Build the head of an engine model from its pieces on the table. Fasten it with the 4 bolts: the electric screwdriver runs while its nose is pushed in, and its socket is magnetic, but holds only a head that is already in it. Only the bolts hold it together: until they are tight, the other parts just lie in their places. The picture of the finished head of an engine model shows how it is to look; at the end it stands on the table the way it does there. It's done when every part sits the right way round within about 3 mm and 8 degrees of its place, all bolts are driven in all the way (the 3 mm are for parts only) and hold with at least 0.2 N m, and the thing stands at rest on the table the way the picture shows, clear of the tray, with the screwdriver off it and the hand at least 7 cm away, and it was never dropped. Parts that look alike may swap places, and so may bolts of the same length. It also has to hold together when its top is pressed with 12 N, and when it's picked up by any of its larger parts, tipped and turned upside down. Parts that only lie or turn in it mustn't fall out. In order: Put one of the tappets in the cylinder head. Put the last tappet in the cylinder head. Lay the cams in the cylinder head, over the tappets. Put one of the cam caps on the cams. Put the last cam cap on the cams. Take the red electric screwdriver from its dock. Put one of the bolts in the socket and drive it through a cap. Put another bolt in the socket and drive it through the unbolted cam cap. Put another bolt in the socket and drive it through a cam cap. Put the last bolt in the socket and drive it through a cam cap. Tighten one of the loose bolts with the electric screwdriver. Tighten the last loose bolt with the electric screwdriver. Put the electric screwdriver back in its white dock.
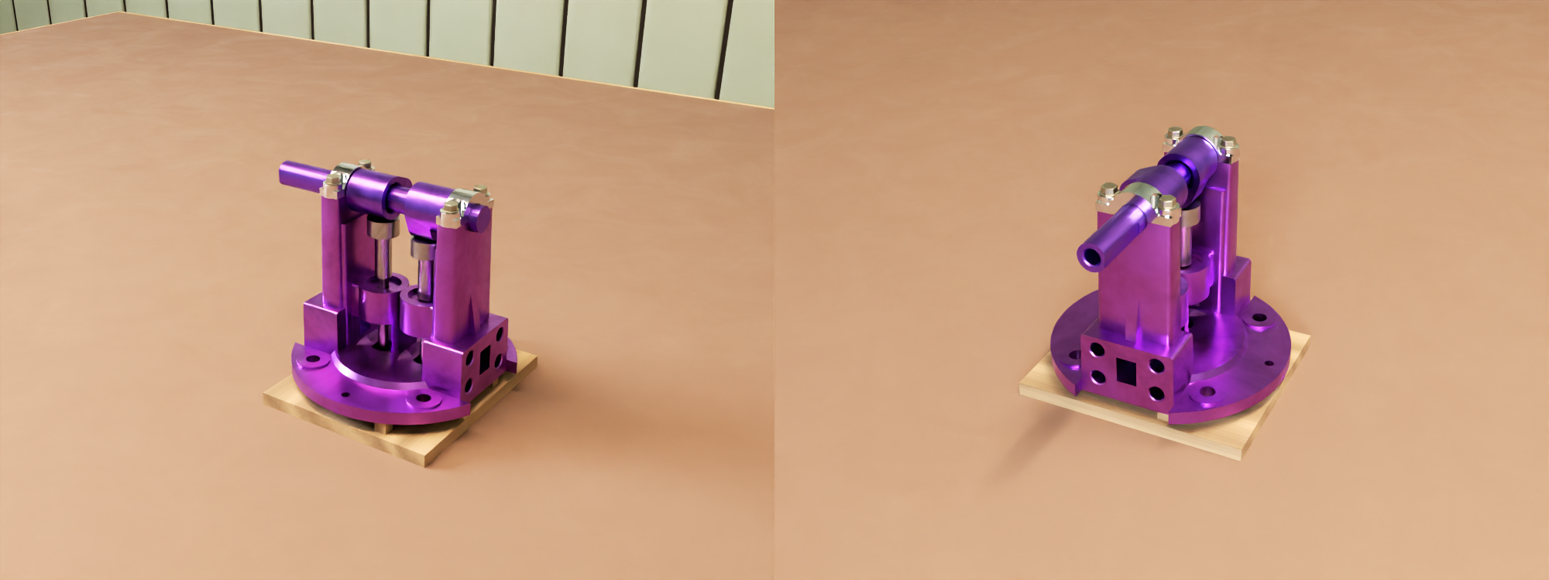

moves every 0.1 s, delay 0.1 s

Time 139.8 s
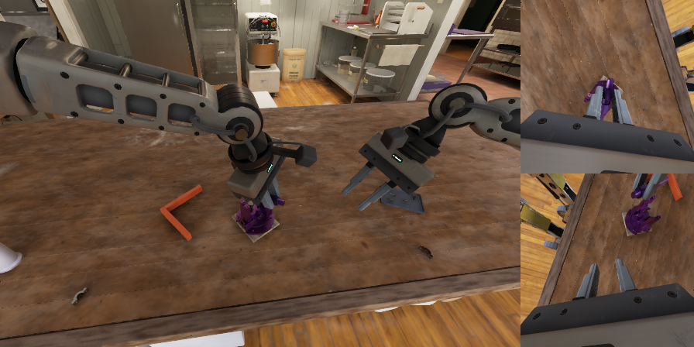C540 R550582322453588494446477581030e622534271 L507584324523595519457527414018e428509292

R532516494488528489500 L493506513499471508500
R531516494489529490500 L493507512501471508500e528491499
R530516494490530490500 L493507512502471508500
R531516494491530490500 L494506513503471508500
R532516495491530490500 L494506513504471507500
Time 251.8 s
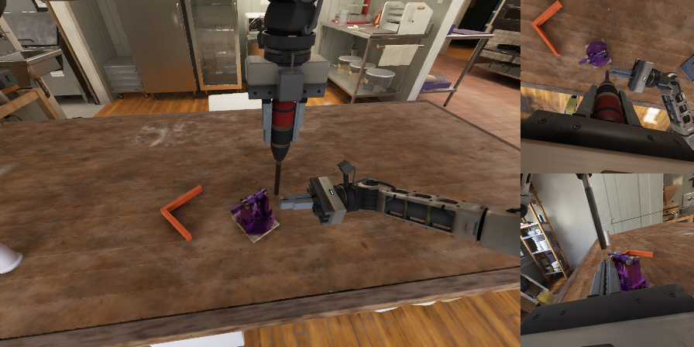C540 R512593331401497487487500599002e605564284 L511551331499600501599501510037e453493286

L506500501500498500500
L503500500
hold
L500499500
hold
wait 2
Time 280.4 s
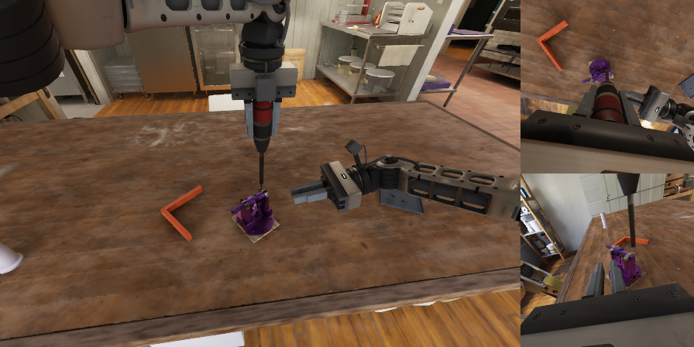C540 R519588333403521486486501599012e612553284 L502556346499600501599500514037e454502291

L500499498
L500500498
L500501499
hold
L500501500
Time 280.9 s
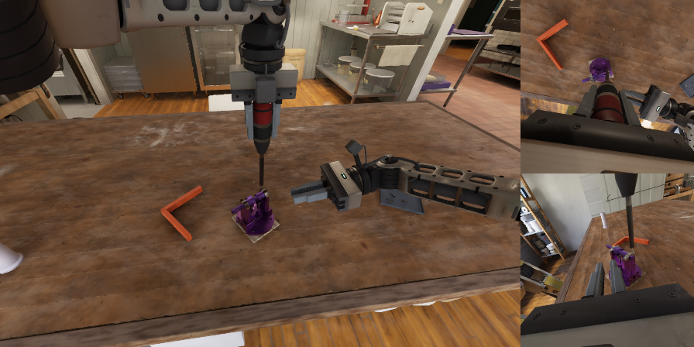C540 R519588333403521486486501599012e612553284 L502556345499600501599500514037e453502291

L501501500
L501501500
L500501500
L500502500
L499503500
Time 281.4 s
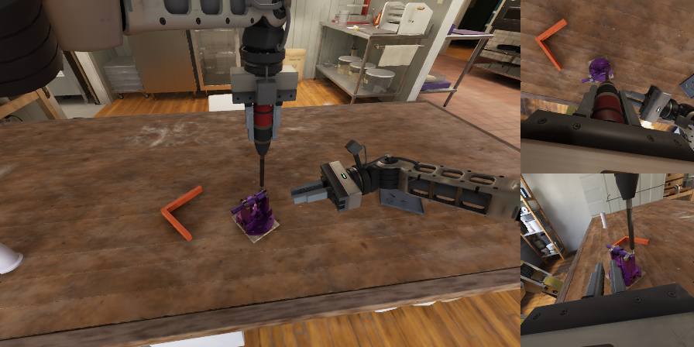C540 R519588333403521486486501599012e612553284 L502557345499600501599500514037e454502291

R500500500
L499503500
hold
hold
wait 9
L499500500
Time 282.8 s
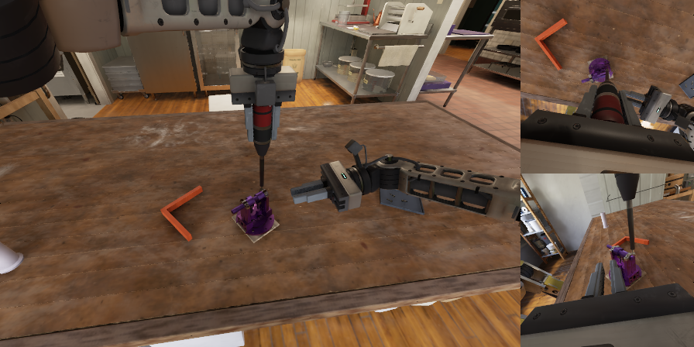C540 R519588333403521486486501599012e612553284 L502558346500600501599500514037e453502291

L499496500
L499495500
L500494499
hold
hold
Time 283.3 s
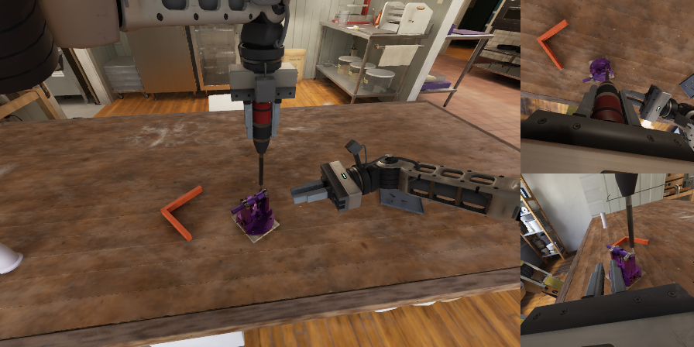C540 R519588333403521486486501599012e612553284 L501556345499600501599501514037e453502291

hold
hold
hold
hold
hold
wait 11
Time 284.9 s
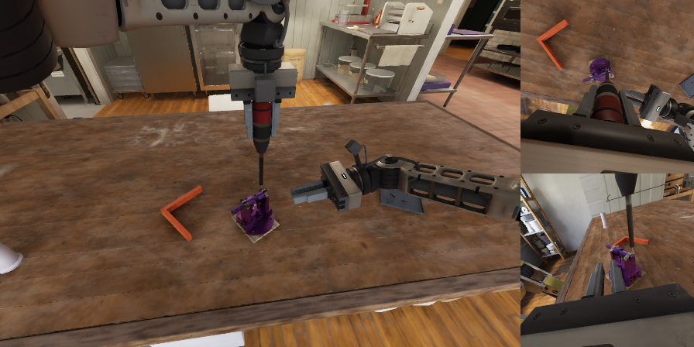C540 R519588333403521486486501599012e612553284 L501556345499600501599500514037e453501291

hold
hold
hold
hold
hold
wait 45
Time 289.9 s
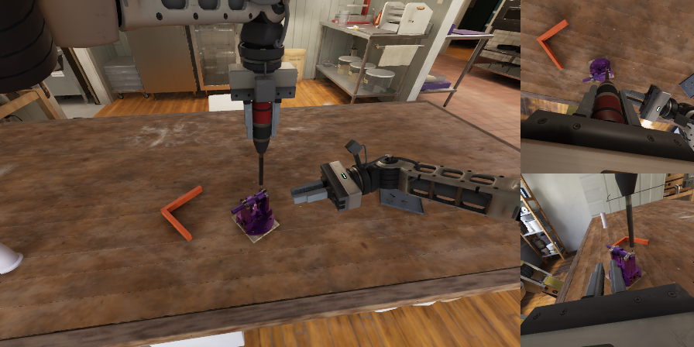C540 R519588333403521486486501599012e612553284 L501556345499600501599500514037e453501291

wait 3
L500499500
L500500501
hold
L500500500
L500500500
L500501500
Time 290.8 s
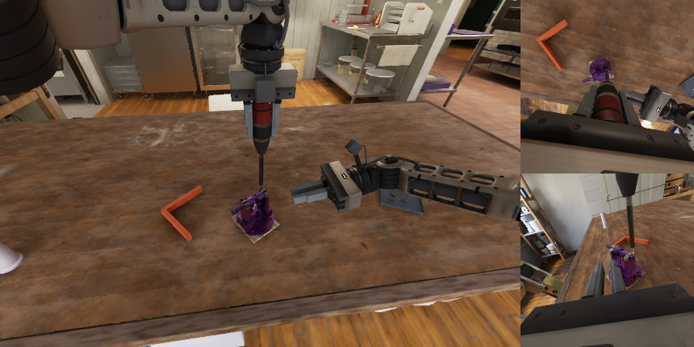C540 R519588333403521486486501599012e612553284 L501556346499600501599500514037e453502291

hold
L500500499
L500500499
L500501500
L500502500
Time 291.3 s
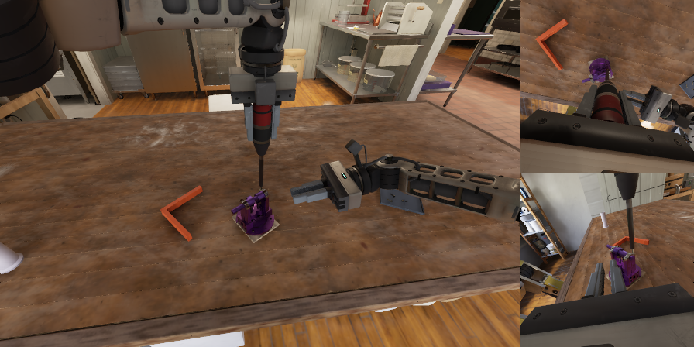C540 R519588333403521486486501599012e612553284 L501557345499600501599500514037e453502291

L500502500
L500501499
hold
hold
L500499500
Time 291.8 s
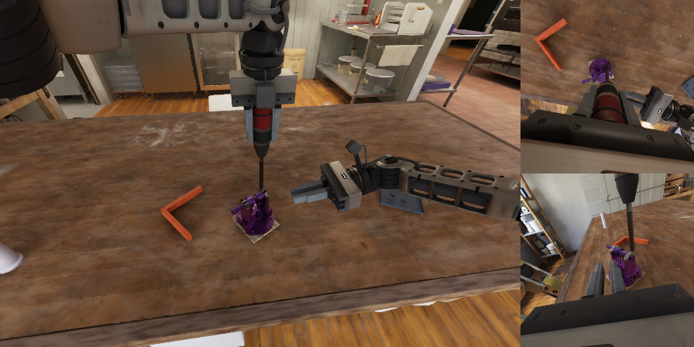C540 R519588333403521486486501599012e612553284 L502559345499600501599500514037e453502291

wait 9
L500499500
L500499501
hold
L500500500
hold
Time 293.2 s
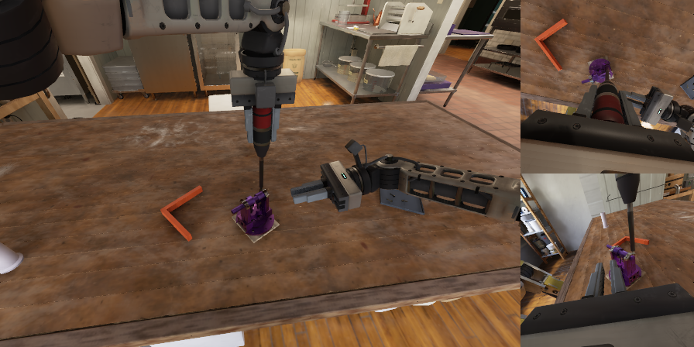C540 R519588333403521486486501599012e612553284 L502559346499600501599500514037e453503292

L499501499
L499501500
L499501500
L500502500
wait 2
L500502500
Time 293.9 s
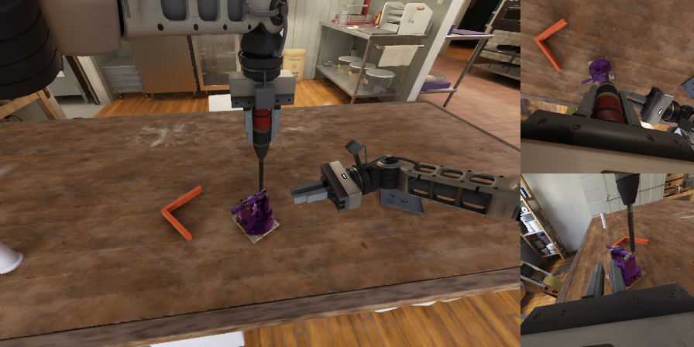C540 R519588333403521486486501599012e612553284 L501559346500600501599500514037e453503292

hold
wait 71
L500500500
L499498499
L500497499
L500495500
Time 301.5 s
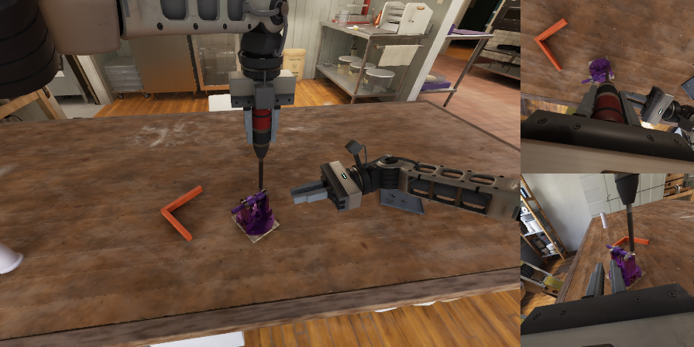C540 R519588333403521486486501599012e612553284 L501559345500600501599500514037e452502292

hold
hold
hold
hold
hold
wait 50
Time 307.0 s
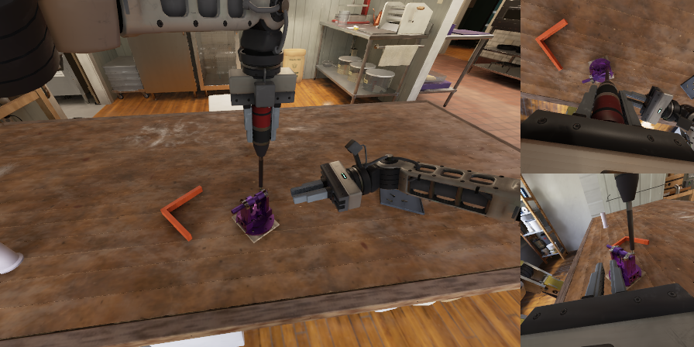C540 R519588333403521486486501599012e612553284 L501558345499600501599500514037e453502291

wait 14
L501499500
L501500500
hold
L500500499
hold
hold
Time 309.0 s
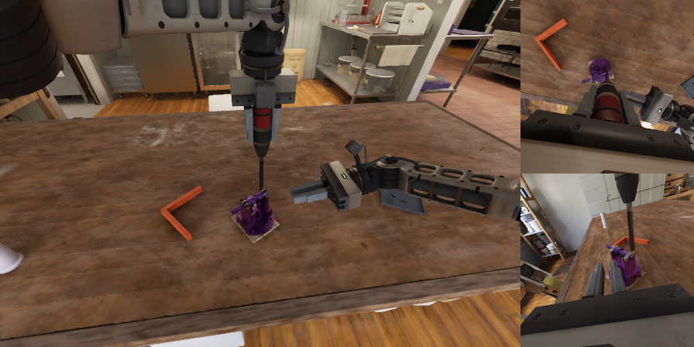C540 R519588333403521486486501599012e612553284 L502559345499600501599500514037e453502291

L500500500
hold
L500501500
hold
L500501500
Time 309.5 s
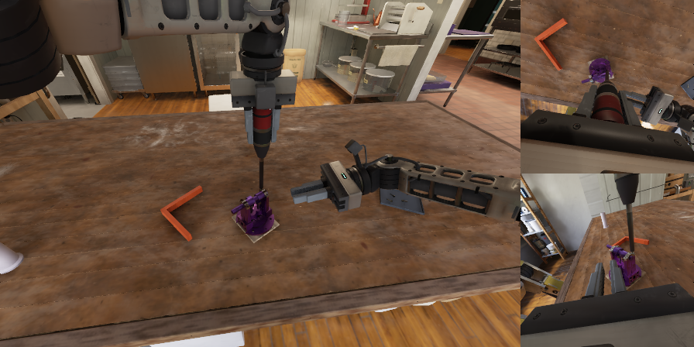C540 R519588333403521486486501599012e612553284 L502559345499600501599500514037e453503292

hold
L500501500
hold
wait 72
L500502501
L500503501
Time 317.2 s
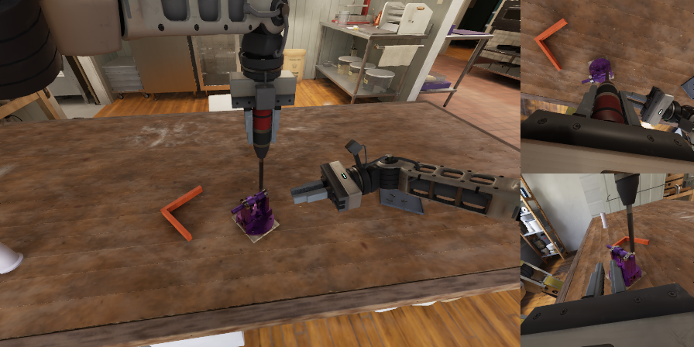C540 R519588333403521486486501599012e612553284 L501559345499600501599500514037e453503292

L500504500
L500504500
L499504500
L499505500
hold
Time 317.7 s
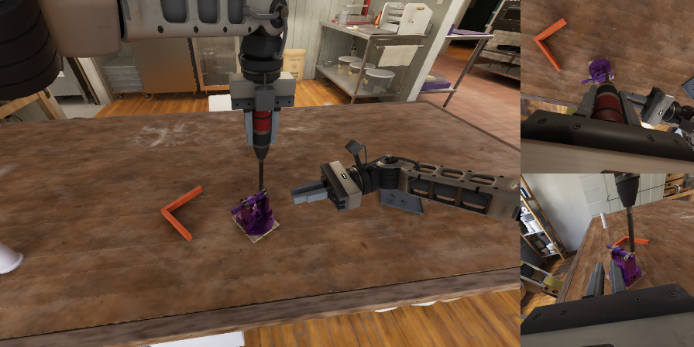C540 R519588333403521486486501599012e612553284 L501560346500600501599500514037e452503292

hold
hold
hold
hold
hold
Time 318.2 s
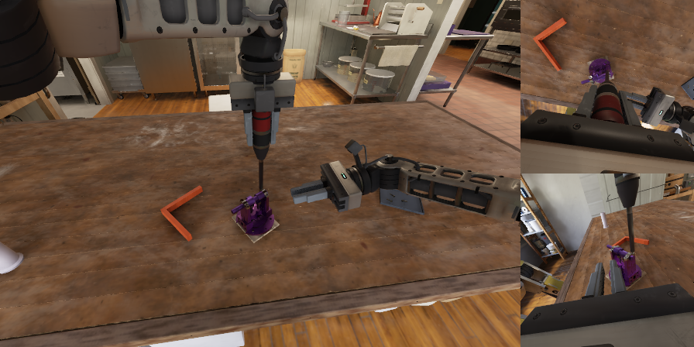C540 R519588333403521486486501599012e612553284 L501560345500600501599500514037e452503292

hold
hold
hold
hold
hold
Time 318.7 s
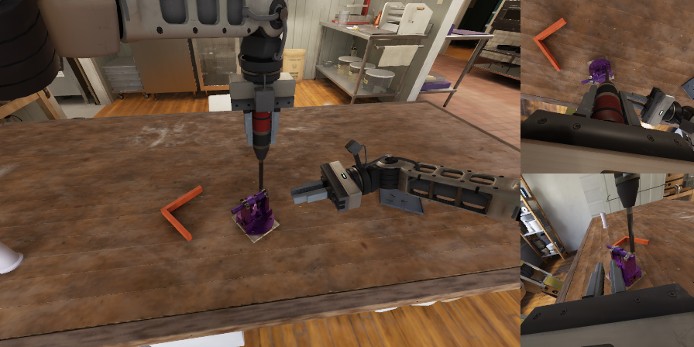C540 R519588333403521486486501599012e612553284 L501560345500600501599500514037e452503292

hold
hold
hold
hold
hold
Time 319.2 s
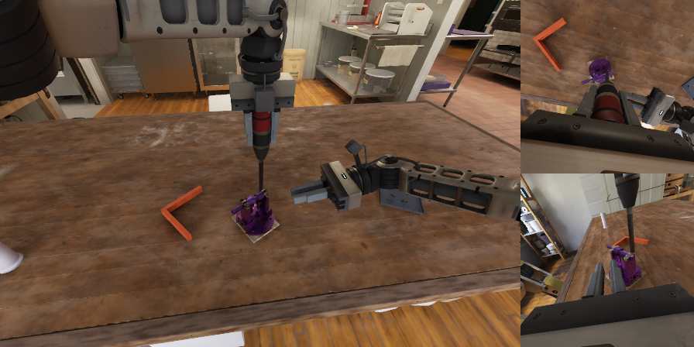C540 R519588333403521486486501599012e612553284 L501560345500600501599500514037e452503292

hold
hold
hold
hold
hold
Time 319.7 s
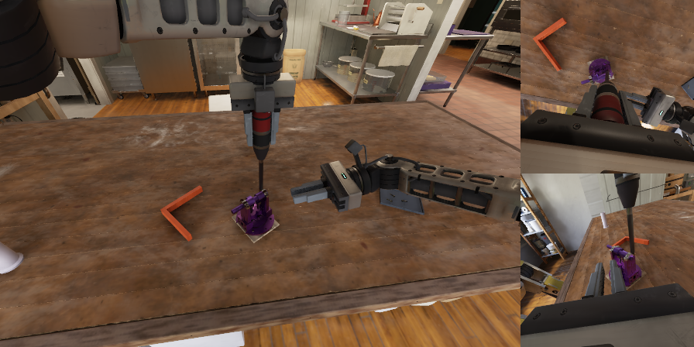C540 R519588333403521486486501599012e612553284 L501560345500600501599500514037e452503292

hold
hold
hold
hold
hold
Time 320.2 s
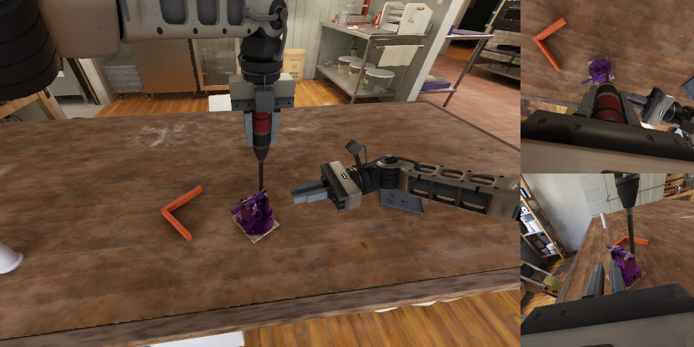C540 R519588333403521486486501599012e612553284 L501560345500600501599500514037e452503292

hold
hold
hold
hold
hold
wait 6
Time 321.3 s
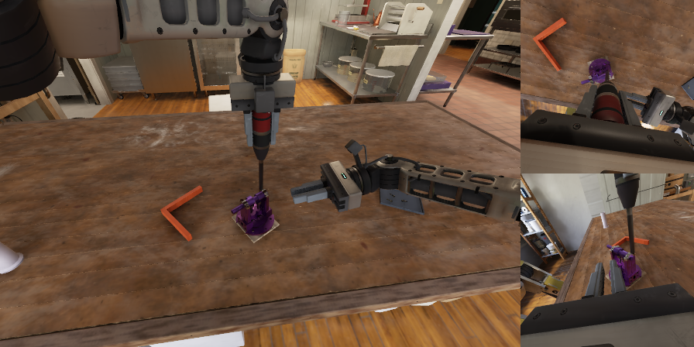C540 R519588333403521486486501599012e612553284 L501560345500600501599500514037e452503292

hold
hold
hold
hold
hold
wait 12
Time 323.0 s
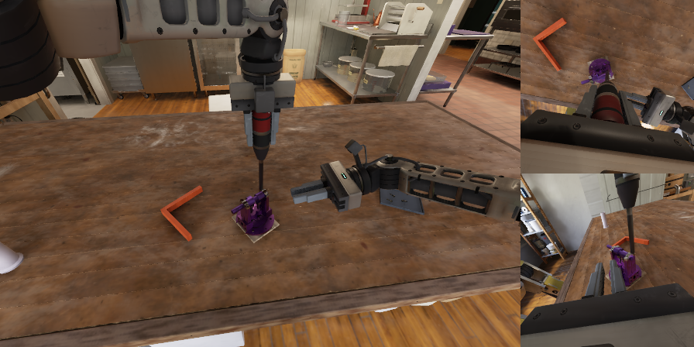C540 R519588333403521486486501599012e612553284 L501560345500600501599500514037e452503292

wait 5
R502500500 L500502500
R509499502 L500501501
R519498503500501498500 L501499501
R531504506500501492500 L501498500
R540510510499501484505 L501497500
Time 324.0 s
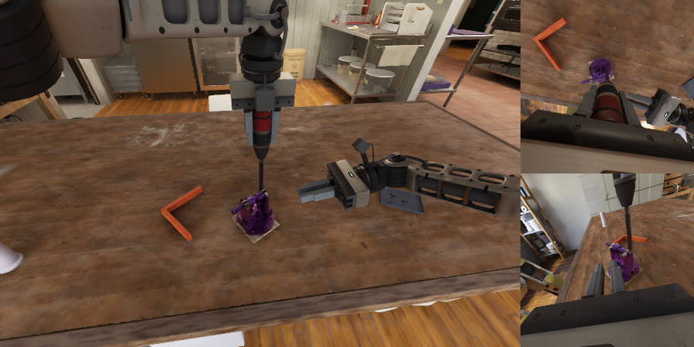C540 R525588333404523487487501599012e613552283 L501560346499600501599501514037e453503292

R547513512499501478500 L500496500
R551513513499501475500 L500494500
R554514513498502474500e505480499 L500493500
R555514514498503473500 L500494500e503497497
R556514514499504473500 L500497499
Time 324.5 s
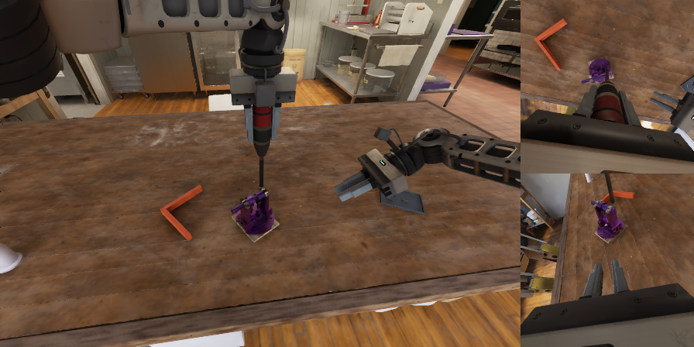C540 R551595339421560489493508599017e617543279 L502558345500600501599500513037e453503291

R555515513500503473500
R555516513500503473500
R554514515501504473504
R554513514501505473500
R553513513501504473500 L500499500
